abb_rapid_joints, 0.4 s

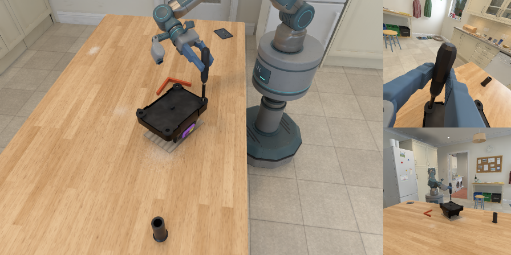R joints -4 48 67 67 91 63, 656 270 305, -24 91 -34, 97 26 0, 28. Torso joints 106. Base. Camera 992 988 858, -25 -62 -74, -93 38 0
MoveAbsJ [-3.7,47.7,67.1,67.0,91.1,62.6], vmax, fine, tool0;
g_MoveTo 28.1;
Set_torso [105.8];
Set_base [0.0,0.0,0.0];

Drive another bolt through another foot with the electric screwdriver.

MoveAbsJ [-3.7,47.9,67.4,67.0,91.0,62.3], vmax, fine, tool0;
g_MoveTo 14.6;
Set_base [-0.1,-0.2,0.0];
